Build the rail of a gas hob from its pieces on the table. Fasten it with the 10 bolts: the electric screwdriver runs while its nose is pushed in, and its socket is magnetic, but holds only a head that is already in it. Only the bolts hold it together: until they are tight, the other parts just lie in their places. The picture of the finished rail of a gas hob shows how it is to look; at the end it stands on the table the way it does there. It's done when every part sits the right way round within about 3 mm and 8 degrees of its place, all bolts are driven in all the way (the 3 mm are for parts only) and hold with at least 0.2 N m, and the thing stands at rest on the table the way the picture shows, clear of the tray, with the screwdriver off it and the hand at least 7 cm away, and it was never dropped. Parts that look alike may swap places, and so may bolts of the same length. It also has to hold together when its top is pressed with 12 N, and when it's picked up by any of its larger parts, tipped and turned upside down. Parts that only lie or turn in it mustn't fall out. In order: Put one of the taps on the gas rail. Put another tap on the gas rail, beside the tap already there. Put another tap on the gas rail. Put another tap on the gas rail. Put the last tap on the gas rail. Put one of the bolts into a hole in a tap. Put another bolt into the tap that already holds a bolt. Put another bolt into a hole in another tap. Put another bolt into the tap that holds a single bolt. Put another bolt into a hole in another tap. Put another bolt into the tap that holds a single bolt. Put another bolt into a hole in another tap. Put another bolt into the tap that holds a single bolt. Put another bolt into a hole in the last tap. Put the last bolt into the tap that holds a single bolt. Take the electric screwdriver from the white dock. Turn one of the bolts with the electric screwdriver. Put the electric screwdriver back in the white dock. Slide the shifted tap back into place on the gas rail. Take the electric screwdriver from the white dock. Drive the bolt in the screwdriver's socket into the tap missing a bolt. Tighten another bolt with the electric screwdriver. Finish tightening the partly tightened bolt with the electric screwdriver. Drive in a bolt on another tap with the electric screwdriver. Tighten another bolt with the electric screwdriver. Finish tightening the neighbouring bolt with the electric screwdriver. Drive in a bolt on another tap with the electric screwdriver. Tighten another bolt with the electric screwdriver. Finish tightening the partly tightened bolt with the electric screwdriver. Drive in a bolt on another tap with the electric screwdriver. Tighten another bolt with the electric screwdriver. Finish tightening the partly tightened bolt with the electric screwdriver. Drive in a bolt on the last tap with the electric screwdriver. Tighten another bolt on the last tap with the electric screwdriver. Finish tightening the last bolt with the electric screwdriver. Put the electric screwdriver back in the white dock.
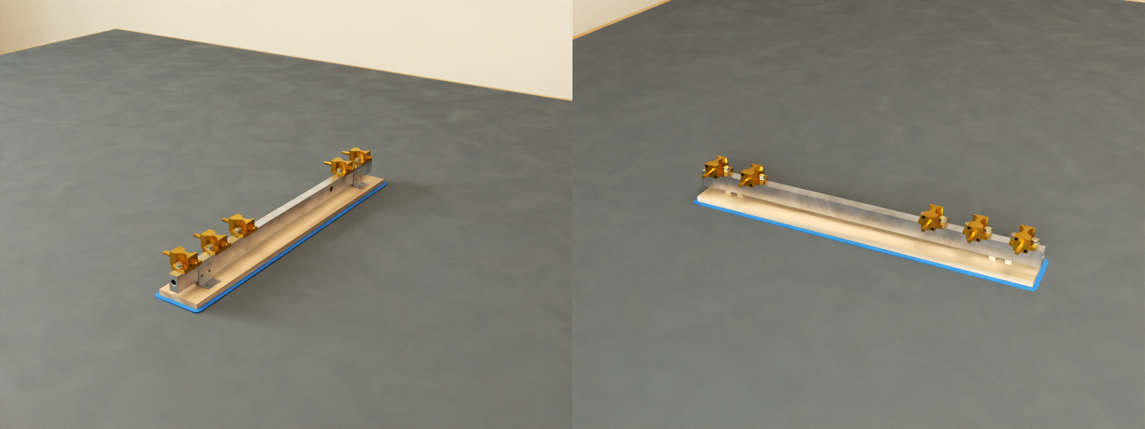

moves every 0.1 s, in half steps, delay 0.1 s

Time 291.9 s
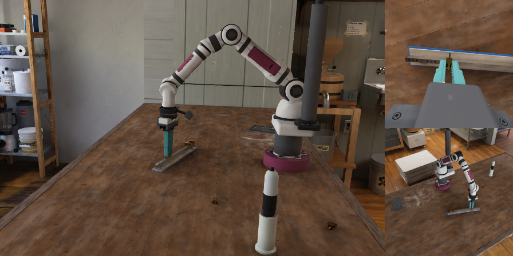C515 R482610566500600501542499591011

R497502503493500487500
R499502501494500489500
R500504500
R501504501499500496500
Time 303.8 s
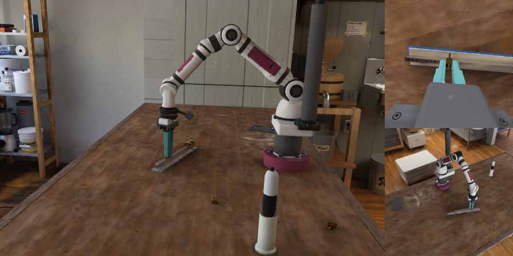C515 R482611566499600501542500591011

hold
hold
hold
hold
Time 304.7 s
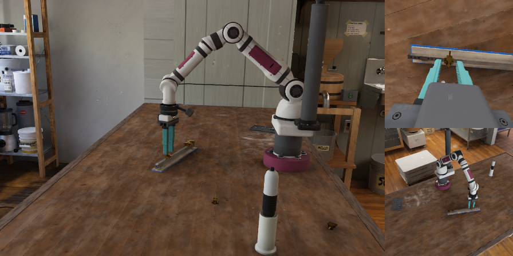C515 R482607565499600501542500591029

R532464439500482500500
R543468416499474499500
R548478408500468497500
R551486405500466497500
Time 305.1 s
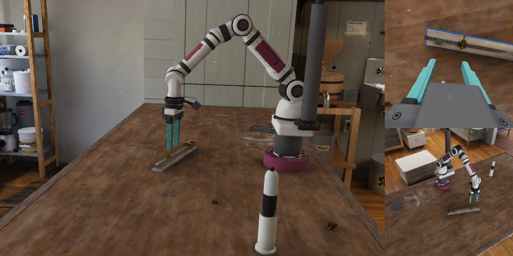C515 R488599554499600501531500595050

R551492402499466499500
R553496400499464499500
R553502403499464499500
R550504403497466497500
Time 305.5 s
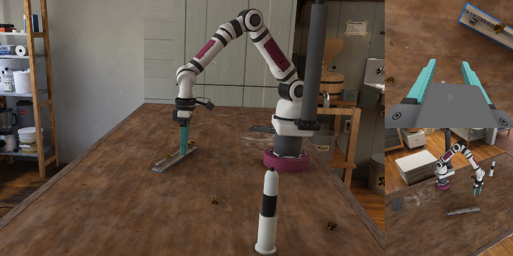C515 R498597534499600501507499600050

R550504400497466497500
R550506398499464499500
R550508400499466499500
R547510406497468497500
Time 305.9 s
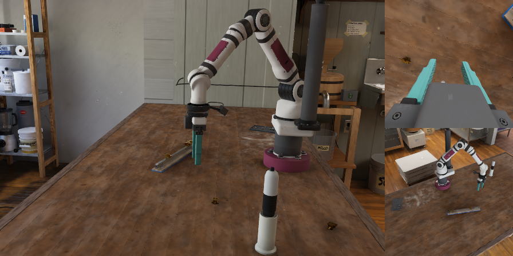C515 R508598513499600501482498598050

R543514413497472497500
R537518422499476499500
R532520436497482500500
R525522452497490500500
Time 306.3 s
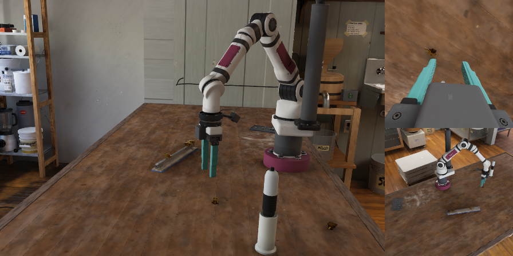C515 R517600495500600502462498593050

R518522467
R511518483499498499500
R504508493
hold
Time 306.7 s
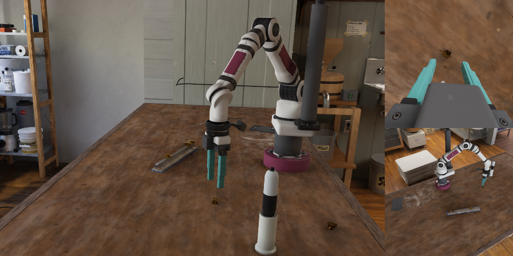C515 R521604488500600501458499591050

hold
R500500500
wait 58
R500500500500498500476
R500504500500478500500
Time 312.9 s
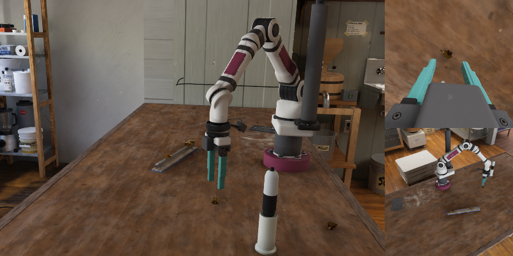C515 R521605488500600501457499590050

R501506499500452500500
R501508499500438500500
R499510499500434500500
R499510499500434500500
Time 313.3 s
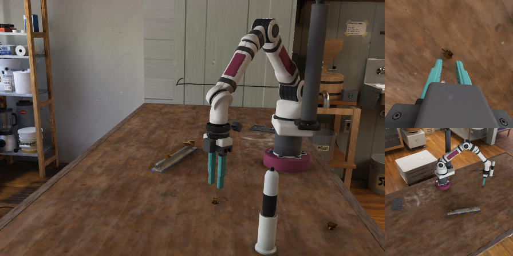C515 R521606487500600500434500575026

R501510499500436500500
R501514499500436500500
R501516499499436501500
R501518499499446501500
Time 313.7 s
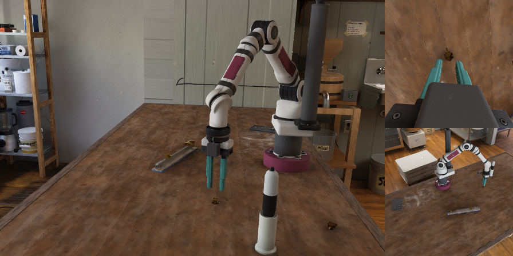C515 R521608487500600500407500536026

R503520500500462500500
R500514500500480500500
hold
hold
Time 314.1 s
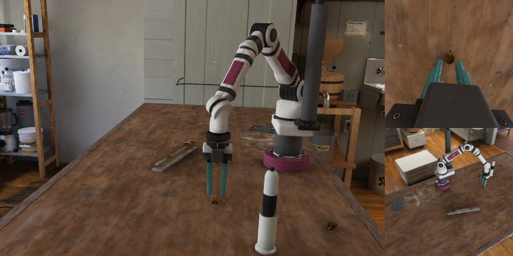C515 R521612486500600500400500507026

hold
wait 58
R500504500
R500512500
R500518500
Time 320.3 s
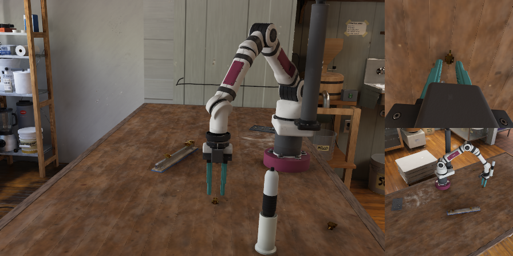C515 R521612486500600499400500507026

R499518499
R499514499
R500510500
R500506500
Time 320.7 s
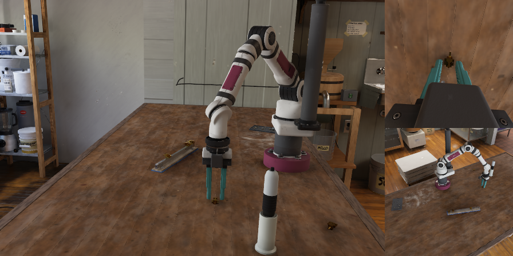C515 R521616486500600500400500507026

hold
hold
R500500500
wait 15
R500500500500500500474
hold
hold
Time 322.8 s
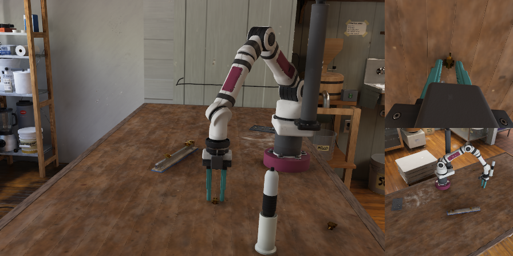C515 R521617486500600499400500507026

hold
hold
hold
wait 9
R496488504
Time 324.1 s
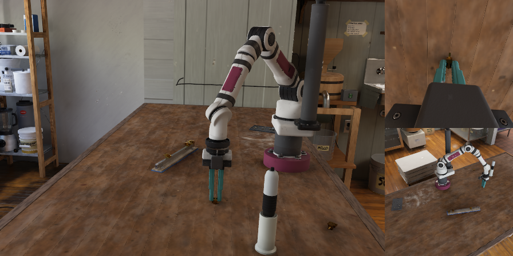C515 R521617486500600499400500507011

R492472511500504500500
R479458533500520500500
R465454561503542500500
R453458580501560499500
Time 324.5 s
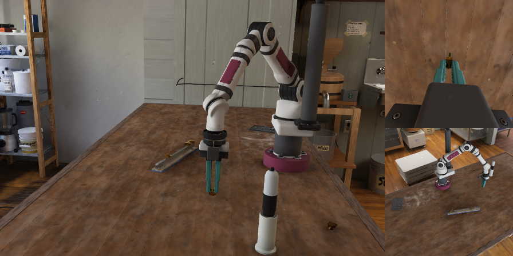C515 R518610491500600499401500517011

R447466585501570499500
R446472587503574500500
R444478585503574500500
R444484585503574500500
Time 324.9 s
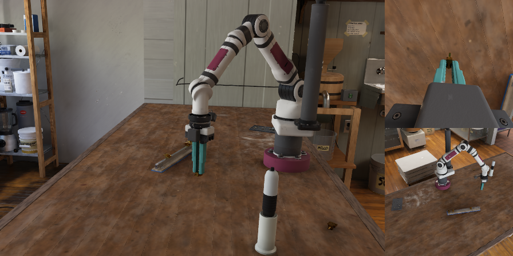C515 R507603509500600499422501562011

R444488585503574500500
R444490585503574500500
R446494584503576500500
R444500585501576501500
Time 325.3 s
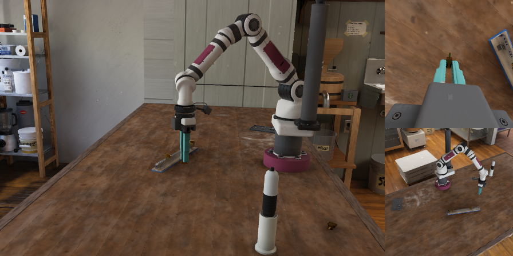C515 R496600527501600500464501593011

R444502588501576501500
R447504585501572501500
R451506581501566501500
R457510573503554500500
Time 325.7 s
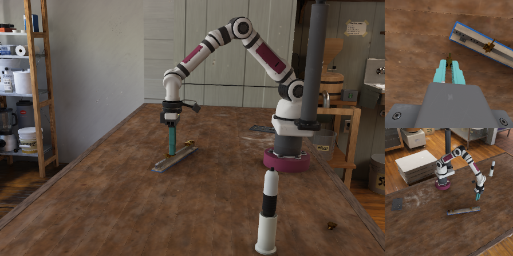C515 R485601545501600499516500599011

R463514561501542501500
R472518546501526501500
R482520530501512501500
R489516517
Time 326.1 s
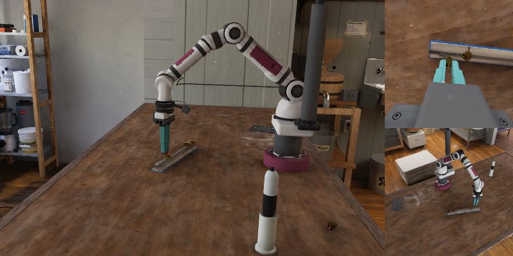C515 R479604556501600500541500591011

hold
hold
hold
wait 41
R500504500
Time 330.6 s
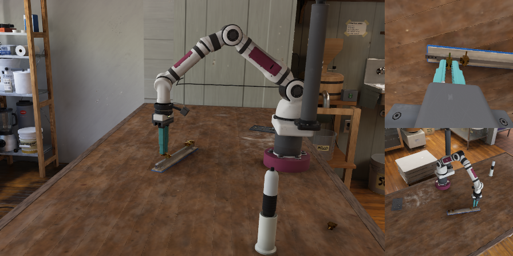C515 R478605558500600500542500591011

R497512500
R497518500
R497518500
R499516499
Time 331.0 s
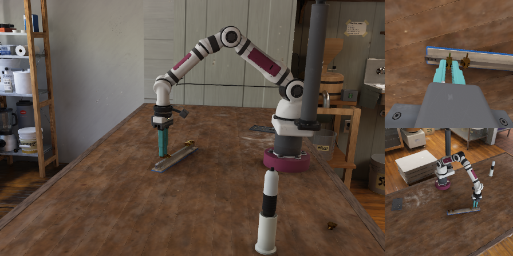C515 R478608558500600500542499591011

R499512499
R500510500
R499506501
R499506501
